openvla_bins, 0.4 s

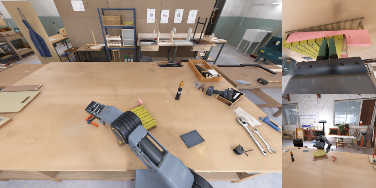R -239 206 772, 31 62 72, -49 -55 68, 6. Base. Camera 1507, 0 -76 -65

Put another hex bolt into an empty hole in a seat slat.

128 131 130 128 128 128 0 128 128 128
